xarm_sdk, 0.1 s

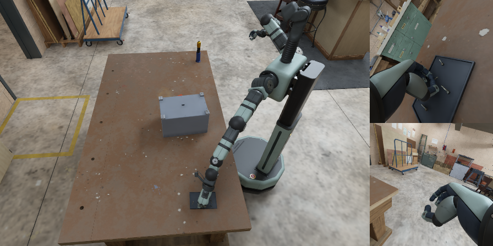R 523 -479 259, 52 27 -81, 68 -71 20, 5, tips 14 26 91, 15 52 92, 5 36 62, -8 34 55. L 0 843 0, 0 0 -100, 31 -95 0, 0, tips 15 -34 89, 16 -44 91, 6 -36 57, -9 -34 51. Base. Camera -266 1296 1251, 43 -51 -75, -76 -65 0
right.set_servo_cartesian([522.7, -478.8, 258.9, 166.1, -33.7, 51.8])
right.set_gripper_position(57)
right.move_thumb(14.5, 26.3, 90.6)
right.move_index(15.1, 52.3, 91.7)
right.move_middle(5.4, 36.2, 62.4)
right.move_ring(-8.2, 33.7, 55.3)
left.set_servo_cartesian([-0.5, 843.0, -0.3, 179.9, -0.1, 18.1])
left.set_gripper_position(0)
left.move_thumb(14.6, -33.6, 89.5)
left.move_index(15.9, -44.1, 90.6)
left.move_middle(5.5, -36.4, 56.6)
left.move_ring(-8.7, -34.1, 50.6)
base.move(0.0, 0.0, 0.0)

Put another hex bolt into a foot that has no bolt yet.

right.set_servo_cartesian([522.7, -478.3, 259.2, 166.1, -33.6, 51.8])
right.set_gripper_position(51)
right.move_thumb(14.6, 26.8, 90.6)
right.move_middle(5.4, 36.2, 62.5)
right.move_ring(-8.2, 33.6, 54.6)
left.set_servo_cartesian([-1.9, 841.9, 2.6, 179.7, -0.1, 18.1])
left.move_thumb(14.6, -35.6, 89.5)
left.move_index(15.9, -43.1, 90.6)
left.move_middle(5.5, -37.4, 55.6)
left.move_ring(-8.7, -35.1, 49.1)
base.move(0.0, -0.1, 0.0)
